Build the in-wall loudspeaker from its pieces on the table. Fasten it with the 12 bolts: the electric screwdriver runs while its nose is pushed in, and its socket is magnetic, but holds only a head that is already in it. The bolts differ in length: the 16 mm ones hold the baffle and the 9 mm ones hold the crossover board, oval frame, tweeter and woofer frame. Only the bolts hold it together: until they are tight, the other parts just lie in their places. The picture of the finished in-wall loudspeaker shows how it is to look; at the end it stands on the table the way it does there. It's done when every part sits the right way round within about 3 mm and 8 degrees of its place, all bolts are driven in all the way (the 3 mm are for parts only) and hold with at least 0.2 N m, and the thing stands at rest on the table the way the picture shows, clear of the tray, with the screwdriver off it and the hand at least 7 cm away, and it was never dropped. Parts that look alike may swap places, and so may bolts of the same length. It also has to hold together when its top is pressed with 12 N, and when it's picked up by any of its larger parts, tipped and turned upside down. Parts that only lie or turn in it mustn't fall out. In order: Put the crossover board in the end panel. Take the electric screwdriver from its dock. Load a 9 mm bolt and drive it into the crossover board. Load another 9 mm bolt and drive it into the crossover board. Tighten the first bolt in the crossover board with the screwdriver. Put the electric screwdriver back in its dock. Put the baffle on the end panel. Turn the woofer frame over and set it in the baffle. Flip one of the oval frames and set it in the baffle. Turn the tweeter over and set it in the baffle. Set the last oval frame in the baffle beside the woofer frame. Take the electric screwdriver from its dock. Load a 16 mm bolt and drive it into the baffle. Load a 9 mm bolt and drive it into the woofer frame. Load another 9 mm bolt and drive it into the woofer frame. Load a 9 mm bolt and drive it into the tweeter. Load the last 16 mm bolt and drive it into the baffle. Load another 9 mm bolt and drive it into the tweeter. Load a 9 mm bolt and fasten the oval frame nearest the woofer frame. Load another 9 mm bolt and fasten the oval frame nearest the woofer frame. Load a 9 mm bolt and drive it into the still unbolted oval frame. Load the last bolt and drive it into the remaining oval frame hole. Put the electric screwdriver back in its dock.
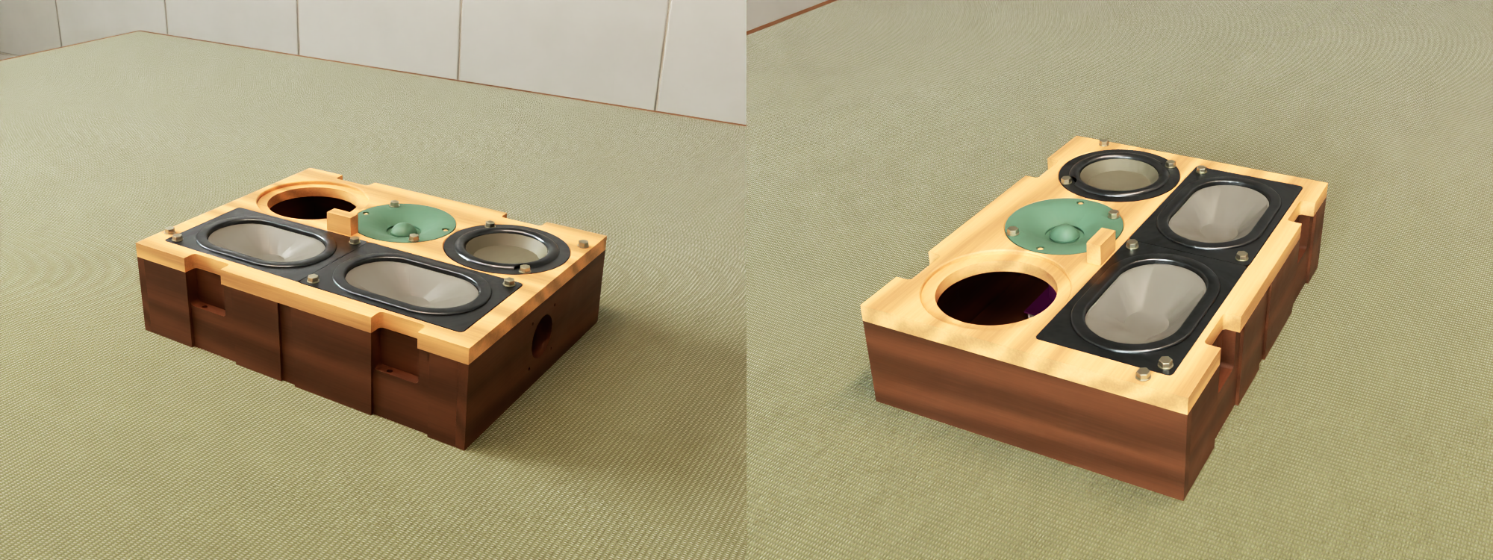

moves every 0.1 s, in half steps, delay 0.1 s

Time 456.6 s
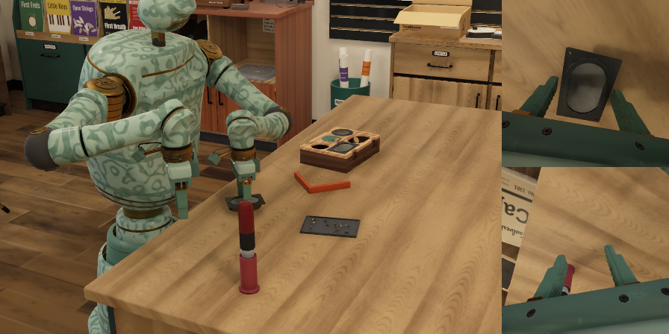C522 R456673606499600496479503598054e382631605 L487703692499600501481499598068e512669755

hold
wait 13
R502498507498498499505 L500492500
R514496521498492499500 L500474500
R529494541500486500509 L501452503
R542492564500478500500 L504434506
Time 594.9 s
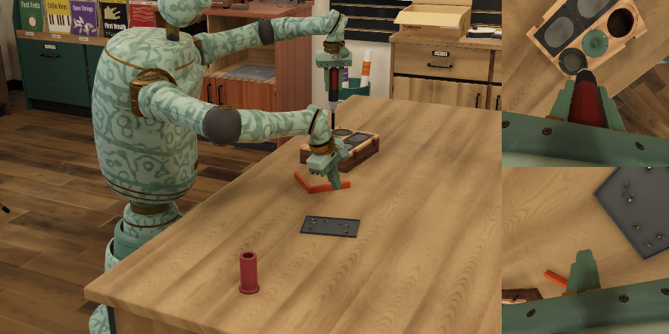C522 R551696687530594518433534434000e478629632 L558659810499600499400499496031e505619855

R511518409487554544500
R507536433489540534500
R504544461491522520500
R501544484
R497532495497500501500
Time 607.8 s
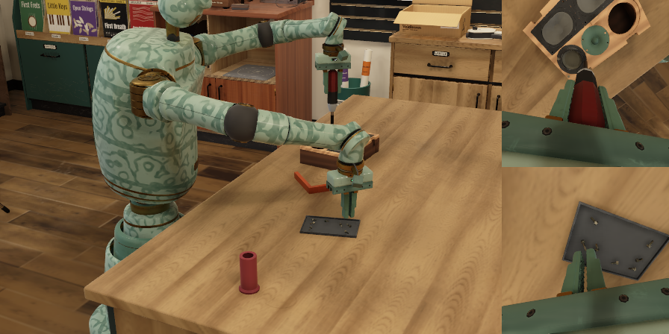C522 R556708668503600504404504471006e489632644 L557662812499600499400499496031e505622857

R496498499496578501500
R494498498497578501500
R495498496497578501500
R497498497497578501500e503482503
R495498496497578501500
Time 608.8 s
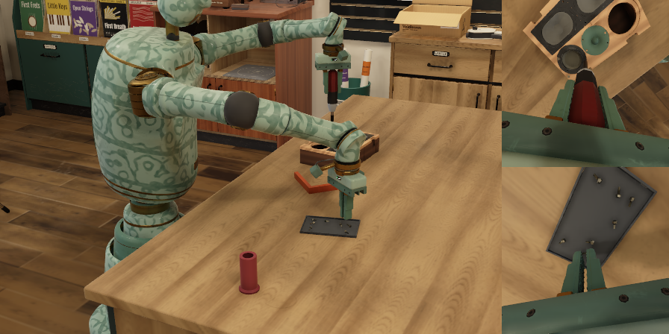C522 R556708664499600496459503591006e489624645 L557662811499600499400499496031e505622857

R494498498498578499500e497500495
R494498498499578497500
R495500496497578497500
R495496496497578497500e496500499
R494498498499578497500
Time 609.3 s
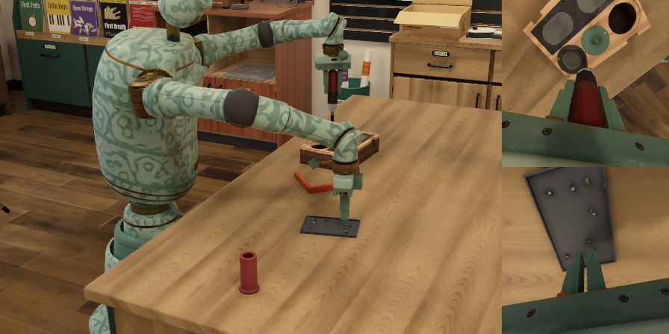C522 R555708661498600495530505595006e489622644 L557662811499600499400499496031e505622857

R495500496499578497500
R495502496499576497500e497502495
R496498499499576496500
R495498496499578496500e496500494
R495494496499558497500e496504494
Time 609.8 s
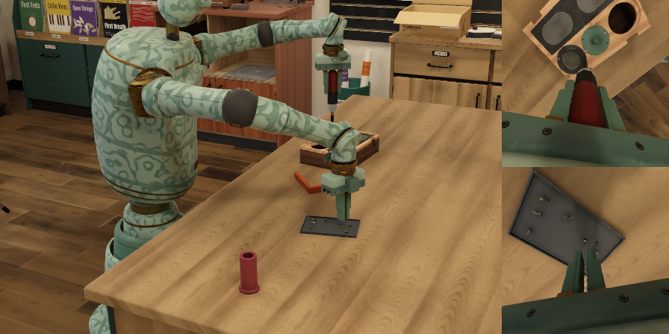C522 R552708660497600497589504545006e488622643 L557662811499600499400499496031e505622857

R496498499498528499500
hold
hold
hold
hold
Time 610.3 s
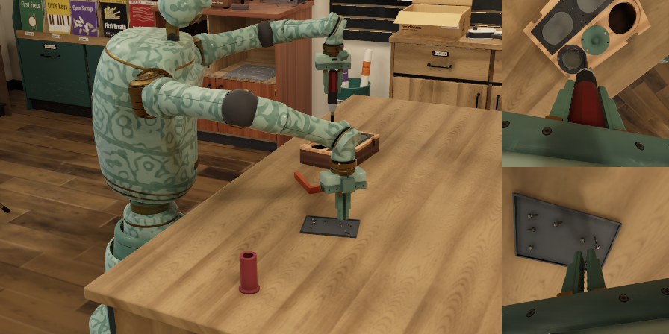C522 R551707660497600496596504526006e488623643 L557662812499600499400499496031e505622857

hold
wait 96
R497502501
R497514503501500498500
R496522505
R497522503
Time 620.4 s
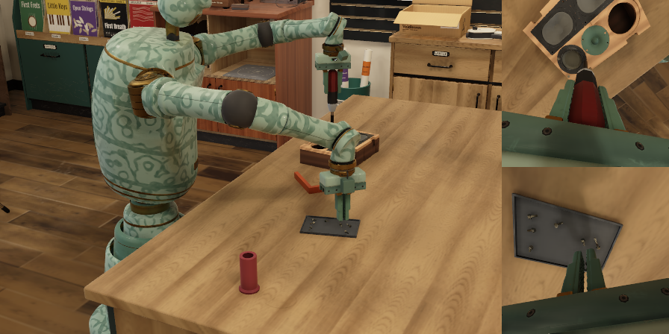C522 R551709660498600496596503527006e488623643 L557662812499600499400499496031e505622857

R497516501
R498510499
R498508499
R500508500
R500506500
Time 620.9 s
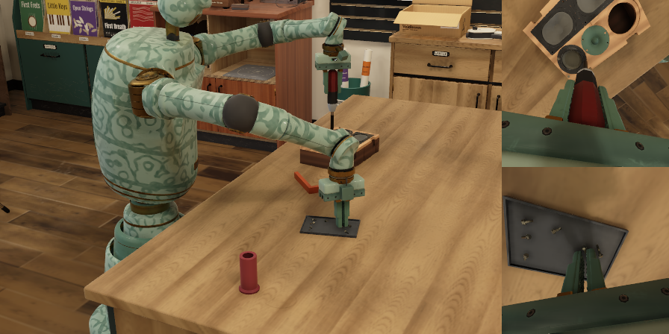C522 R551714660498600497596503527006e489626644 L557662811499600499400499496031e505622857

hold
hold
R498498499500500500504
R498498499500500500504
R498500499500500500490
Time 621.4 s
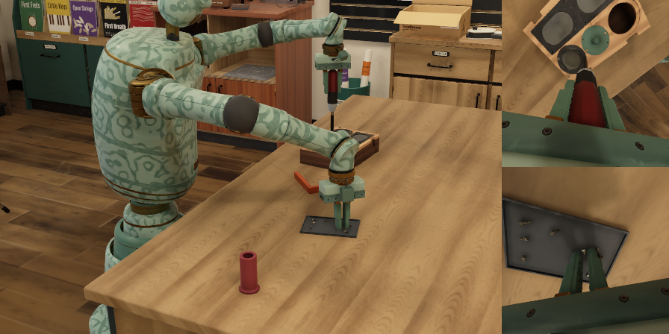C522 R551714660498600497596503527010e489627644 L557662812499600499400499496031e505622857

hold
hold
hold
hold
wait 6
R497498501
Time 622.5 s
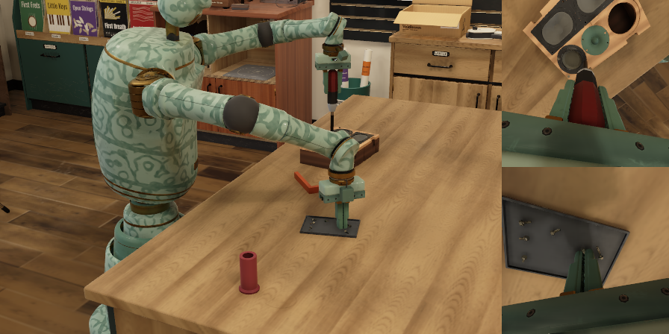C522 R551714660498600497596503527001e489627644 L557662812499600499400499496031e505622857

R499482502 L498502499
R499460502 L498508499
R498450506501494498500 L497510501
R498450512501486498500 L497512501
R499464523502464494500 L499512502
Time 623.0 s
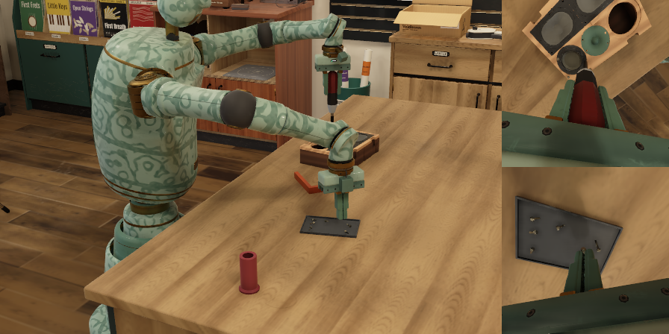C522 R550705662499600497595502531001e487622642 L557663811500600499400500496031e504623857

R499478534504440489500 L500512500
R497490541503426484500
R498494546504424482500
R499496548500422481500e484508484
R497494547496424480500
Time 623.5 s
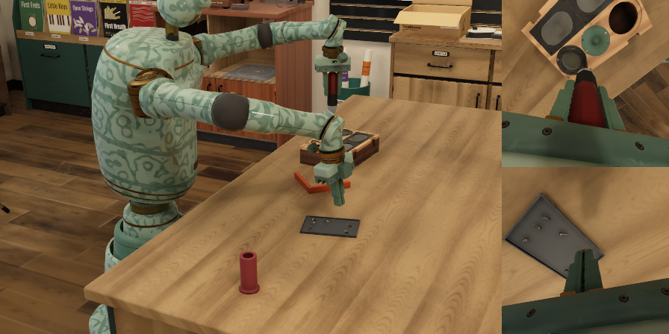C522 R552702671512599502562491578001e483623638 L557664811499600499400499497031e505623857

R496494549495424477500
R497494547493426477500 L499510502
R497494547489426475500
R497494547485428474500
R497492547484430472500e496506494
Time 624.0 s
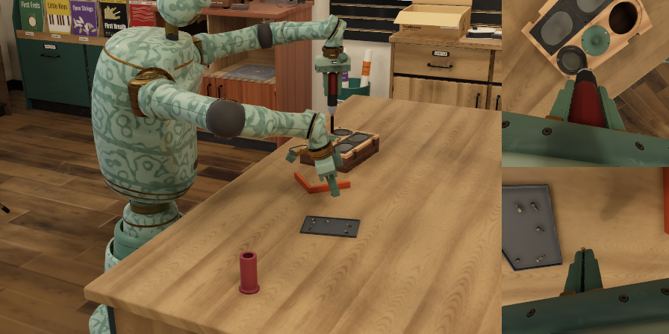C522 R552700686530595509494493600001e480626635 L557664811499600499400499496031e505623857

R497492547484430472500
R498494546480430470500
R497494547477432467500
R497492547474432464500 L498510499
R495492547474434464500e503504503
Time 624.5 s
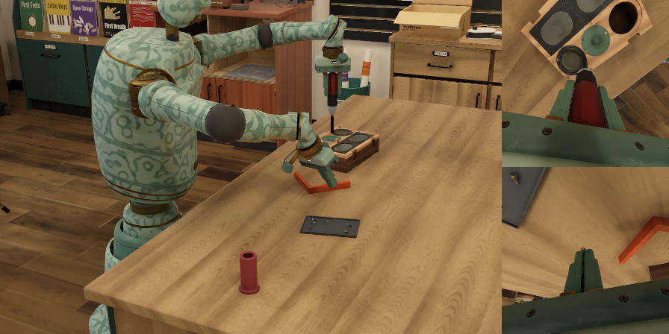C522 R552697701550585518433525570001e480629634 L557664811499600499400499496031e505623857

R495492547471436465500
R497490547468438462500
R496492545466442461500 L500510500
R495492547465442459500
R497492547463444458500
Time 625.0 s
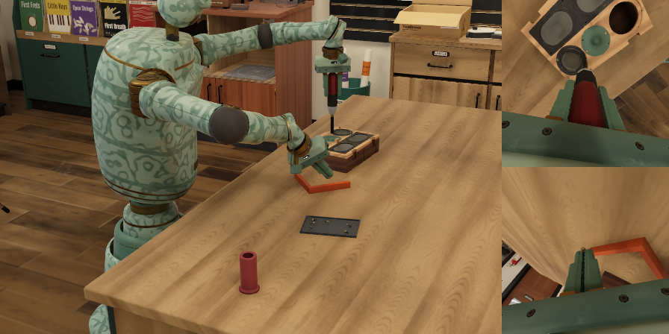C522 R549694715565571527425565512001e482631636 L557664811499600499400499496031e505624857

R495494547461446458500
R496492545459450457500
R496490545458452456500
R498492546458454456500e523498527
R495492547456454454500
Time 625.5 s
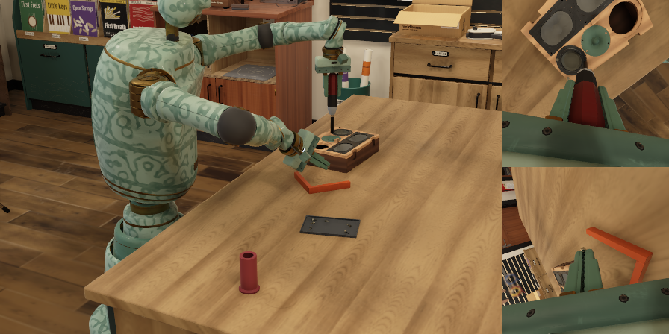C522 R547693727575556535459581459001e486632640 L557664811499600499400499496031e505624857

R495490547454458453500
R496492545452462453500
R495490547451464452500
R495490547449464450500e532492549
R496490545447468449500
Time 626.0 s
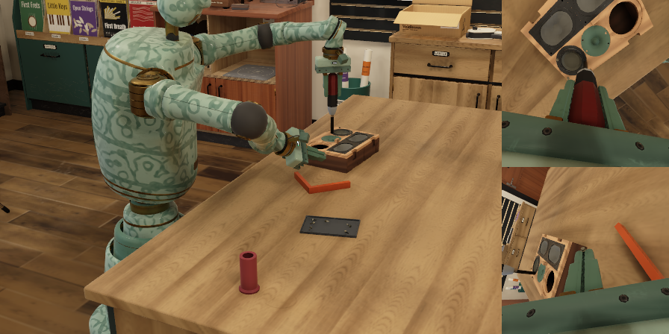C522 R545692739581539544515558420001e493632650 L557664811499600499400499496031e505623857

R494490544447472449500
R494488542449476451500e519510544
R496492537454478455500e511520531
R498496525470486469500e506522515
R498498512489494488500e499518502 L500510500
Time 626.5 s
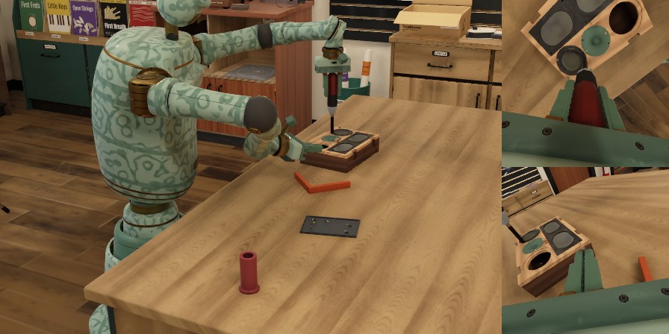C522 R544691750584522550551501414001e499634663 L557664811499600499400499496031e505623857

hold
hold
hold
hold
hold
